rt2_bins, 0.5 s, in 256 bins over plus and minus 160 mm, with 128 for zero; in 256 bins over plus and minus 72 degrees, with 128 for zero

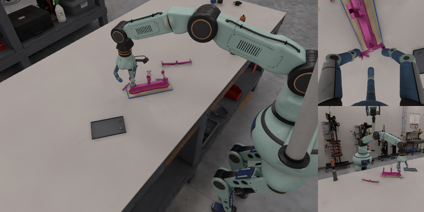R 643 168 83, 0 0 -100, -9 100 0, 58, tips 0 -37 147, 32 19 147, -32 18 147. Base. Camera -13 787 836, 42 -55 -73, -80 -60 -1

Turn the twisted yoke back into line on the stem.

0 127 130 128 128 128 144 150 128 128 128 128 128 128 128 128 128 128 128 128
